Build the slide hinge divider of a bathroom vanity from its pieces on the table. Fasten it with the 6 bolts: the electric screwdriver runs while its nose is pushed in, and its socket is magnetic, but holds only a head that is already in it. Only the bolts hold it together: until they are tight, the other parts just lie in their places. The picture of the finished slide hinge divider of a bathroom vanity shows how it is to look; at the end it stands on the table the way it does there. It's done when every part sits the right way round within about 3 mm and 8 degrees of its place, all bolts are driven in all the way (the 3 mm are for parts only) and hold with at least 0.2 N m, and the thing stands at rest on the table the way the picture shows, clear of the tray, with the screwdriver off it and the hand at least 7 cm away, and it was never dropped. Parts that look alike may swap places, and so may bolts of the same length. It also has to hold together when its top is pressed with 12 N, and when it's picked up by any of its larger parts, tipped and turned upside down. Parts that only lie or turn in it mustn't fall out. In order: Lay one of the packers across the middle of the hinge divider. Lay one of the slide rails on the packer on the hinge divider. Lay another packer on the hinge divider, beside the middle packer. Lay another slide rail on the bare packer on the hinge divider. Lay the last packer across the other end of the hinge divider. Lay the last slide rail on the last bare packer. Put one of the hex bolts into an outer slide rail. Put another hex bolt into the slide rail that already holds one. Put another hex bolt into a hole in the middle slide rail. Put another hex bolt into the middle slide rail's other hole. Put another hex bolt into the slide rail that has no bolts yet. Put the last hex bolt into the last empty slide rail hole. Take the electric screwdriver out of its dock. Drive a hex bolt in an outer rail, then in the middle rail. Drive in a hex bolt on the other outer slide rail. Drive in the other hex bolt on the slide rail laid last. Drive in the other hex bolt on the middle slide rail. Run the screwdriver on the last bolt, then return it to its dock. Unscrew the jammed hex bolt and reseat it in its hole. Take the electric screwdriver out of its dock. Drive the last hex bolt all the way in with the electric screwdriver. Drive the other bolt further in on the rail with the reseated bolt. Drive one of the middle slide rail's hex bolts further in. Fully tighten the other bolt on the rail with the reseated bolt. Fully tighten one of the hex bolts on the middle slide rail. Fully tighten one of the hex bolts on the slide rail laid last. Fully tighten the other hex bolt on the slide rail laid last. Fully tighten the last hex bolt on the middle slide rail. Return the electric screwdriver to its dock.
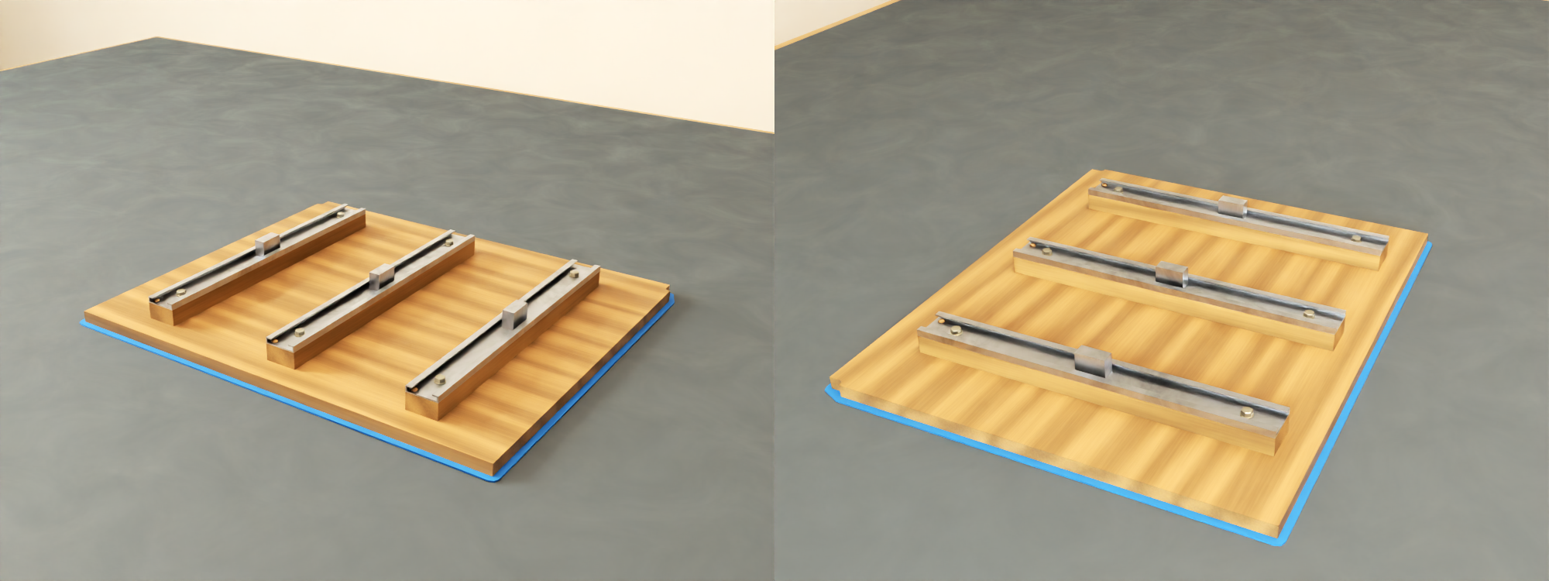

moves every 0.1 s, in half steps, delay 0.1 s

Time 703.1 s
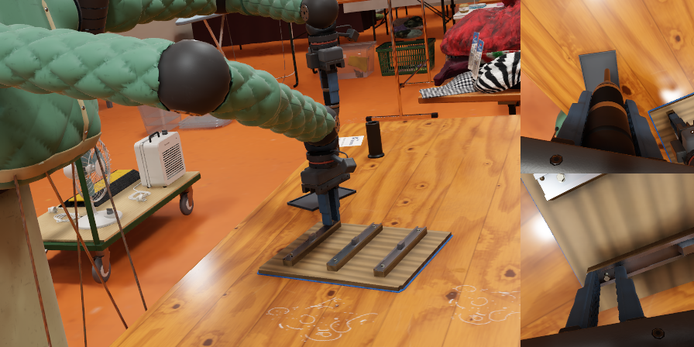C517 R518656648499600500432499426018e464547544 L530603709502600502529501404035e466533818

hold
hold
hold
hold
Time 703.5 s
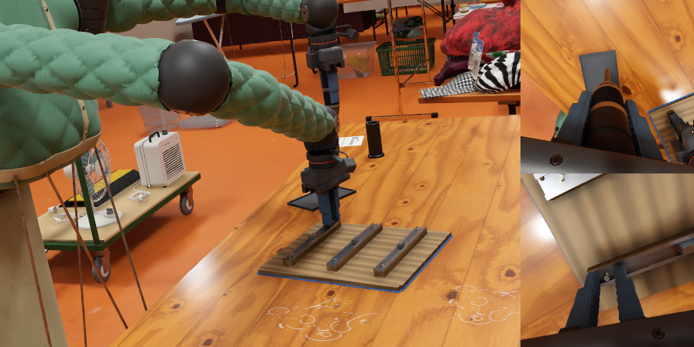C517 R518656648499600500432499426018e464547544 L530603709502600502529501404035e466533818

hold
hold
hold
hold
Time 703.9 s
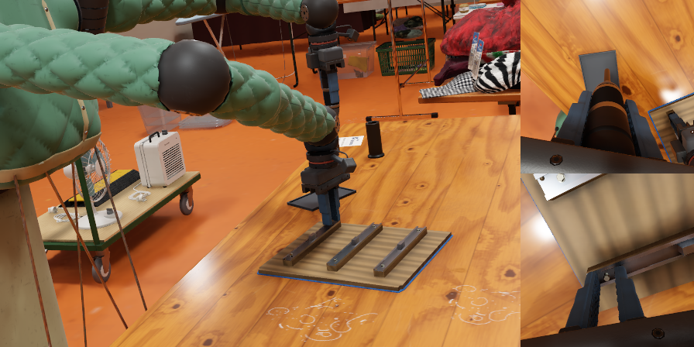C517 R518656648499600500432499426018e464547544 L530603709502600502529501404035e466533818

hold
hold
hold
hold
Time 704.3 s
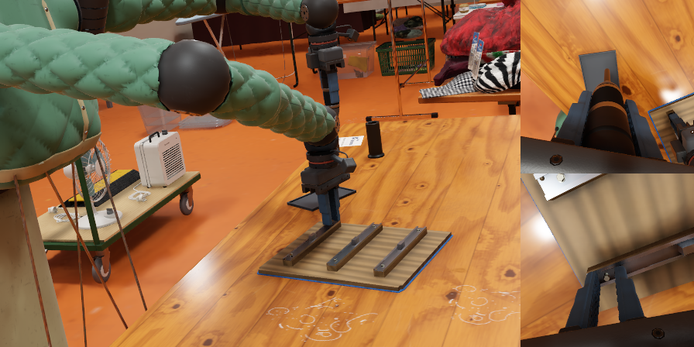C517 R518656648499600500432499426018e464547544 L530603709502600502529501404035e466533818

hold
hold
hold
hold
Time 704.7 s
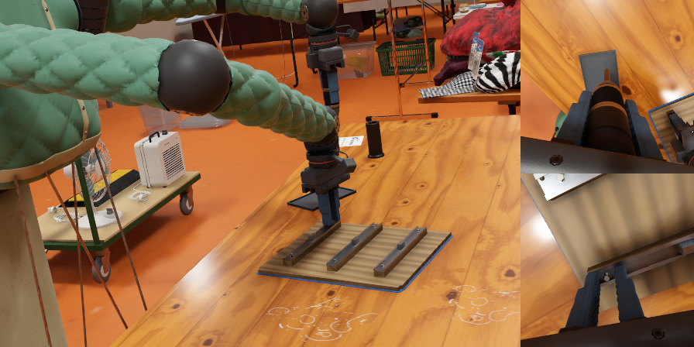C517 R518656648499600500432499426018e464547544 L530603709502600502529501404035e466533818

hold
hold
hold
hold
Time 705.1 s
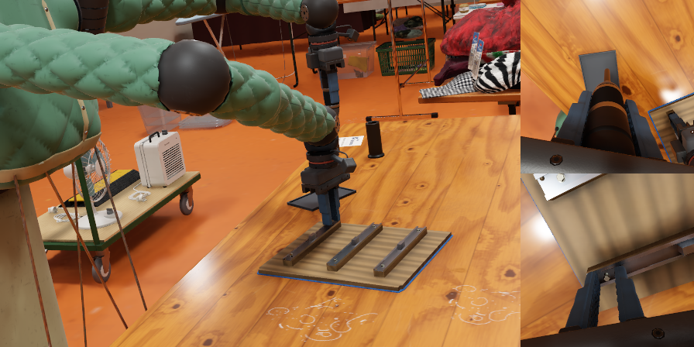C517 R518656648499600500432499426018e464547544 L530603709502600502529501404035e466533818

hold
hold
hold
hold
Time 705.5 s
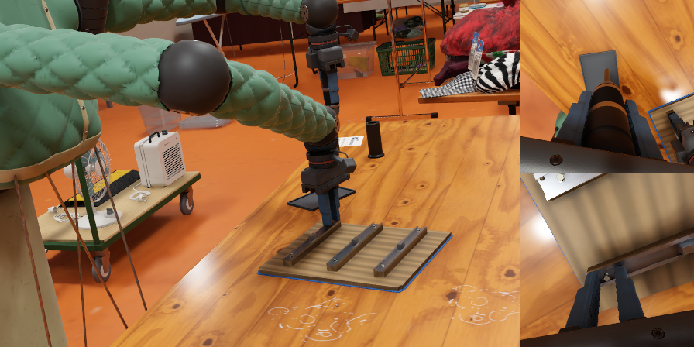C517 R518656648499600500432499426018e464547544 L530603709502600502529501404035e466533818

hold
hold
hold
hold
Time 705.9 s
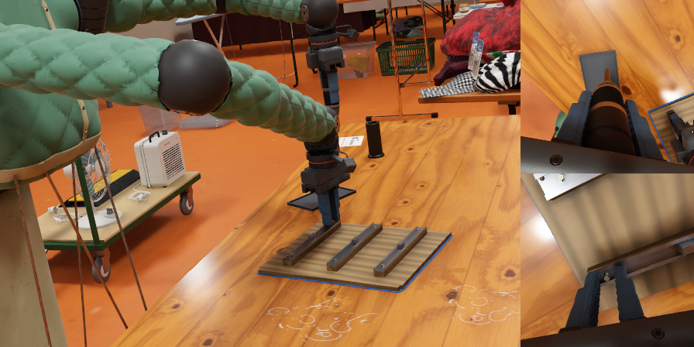C517 R518656648499600500432499426018e464547544 L530603709502600502529501404035e466533818

hold
hold
hold
hold
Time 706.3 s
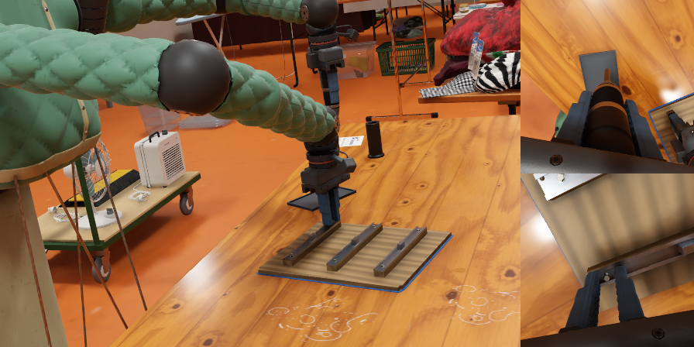C517 R518656648499600500432499426018e464547544 L530603709502600502529501404035e466533818

hold
hold
hold
hold
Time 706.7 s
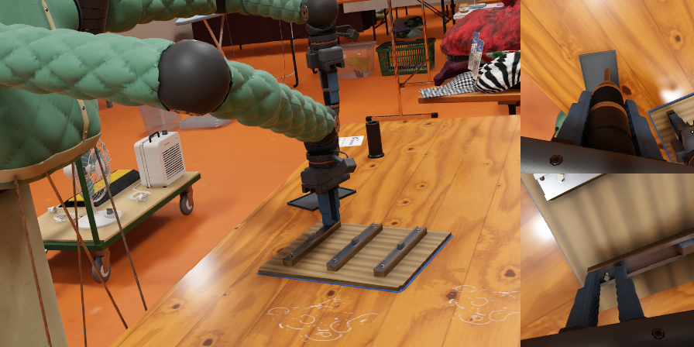C517 R518656648499600500432499426018e464547544 L530603709502600502529501404035e466533818

hold
hold
hold
hold
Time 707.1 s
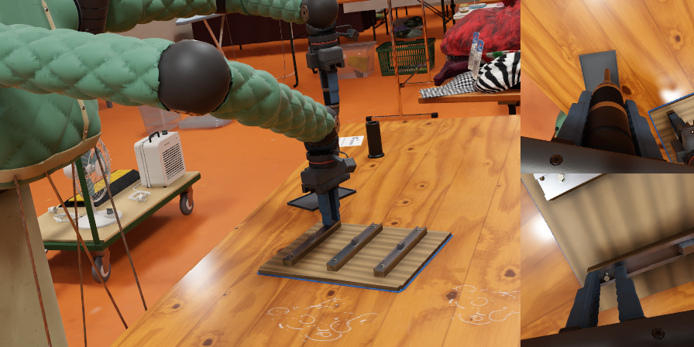C517 R518656648499600500432499426018e464547544 L530603709502600502529501404035e466533818

hold
R497496499500504500505
R497492499500514500500
R497488499500524500500
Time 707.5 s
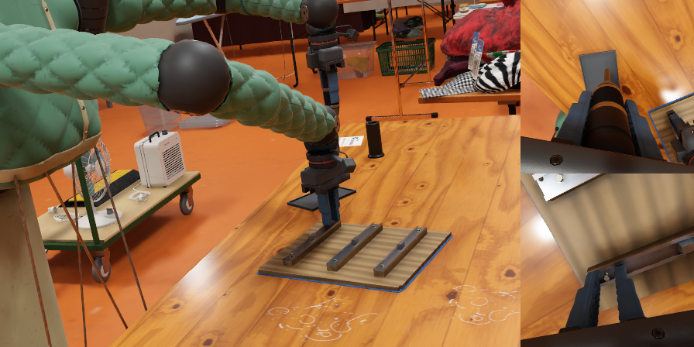C517 R518655648499600500431499428022e464547544 L530603709502600502529501404035e466533818

R497490499499528498497
R497492499499530498500
R496492500500532500500
R495492498500532500500
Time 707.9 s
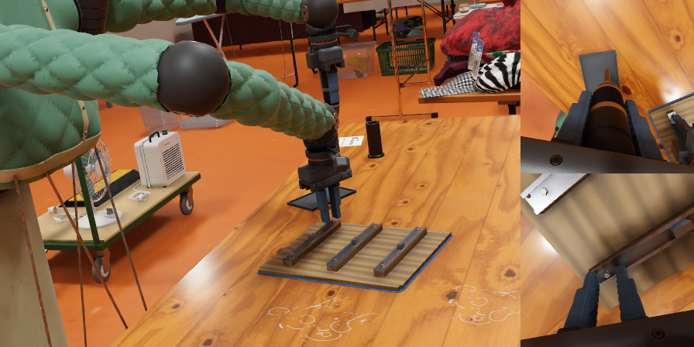C517 R518654648499600500415499447020e464547543 L530603709502600502529501404035e466533818

R496494497500532500500
R496492497500532500500e502506508
R497492499500532500500
R497490499500532500500
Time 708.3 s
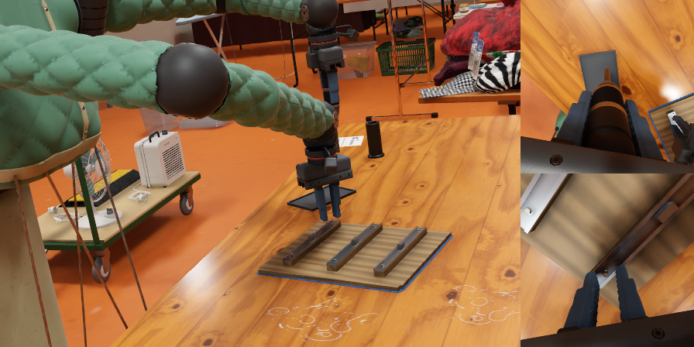C517 R518653647499600500405499469020e464547543 L530603709502600502529501404035e466533818

R497492499500532500500
R497492499502528499500
hold
R497496499500504500500
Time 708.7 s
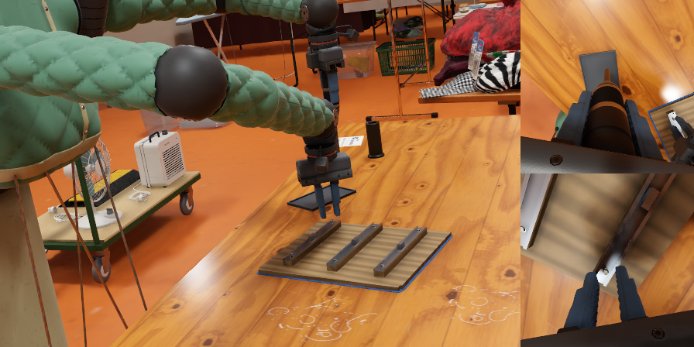C517 R517652647499600501401499487020e463548542 L530603709502600502529501404035e466533818

hold
hold
hold
hold
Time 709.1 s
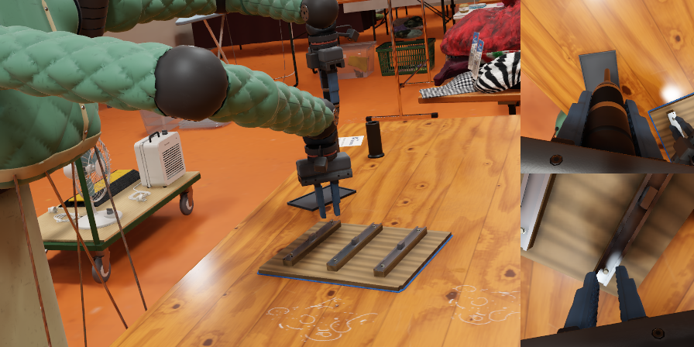C517 R517652647499600500401499487020e463548542 L530603709502600502529501404035e466533818

hold
hold
hold
hold
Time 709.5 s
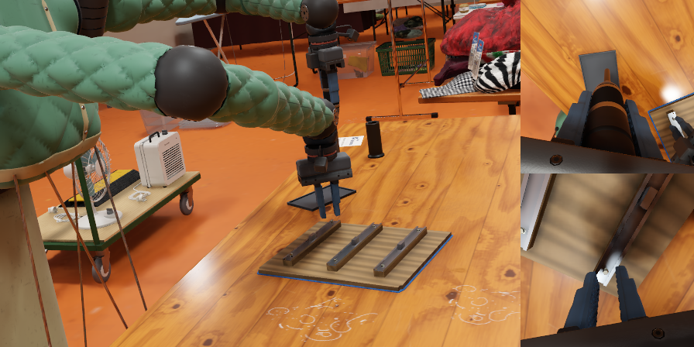C517 R517652647499600500401499487020e463548542 L530603709502600502529501404035e466533818

hold
hold
hold
hold
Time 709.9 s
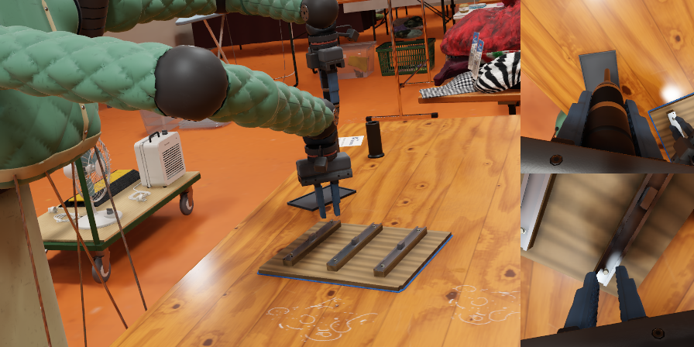C517 R517652647499600500401499487020e463548542 L530603709502600502529501404035e466533818

hold
hold
hold
hold
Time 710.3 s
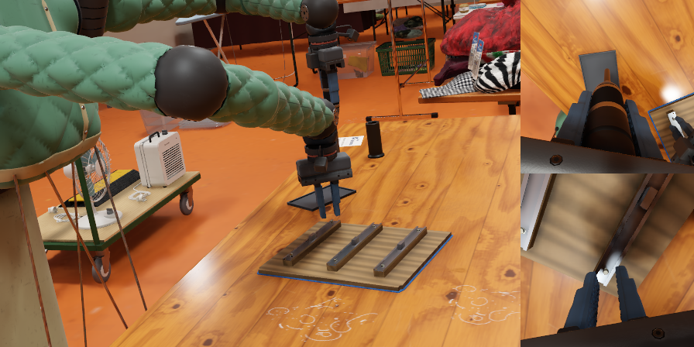C517 R517652647499600500401499487020e463548542 L530603709502600502529501404035e466533818

hold
hold
hold
hold
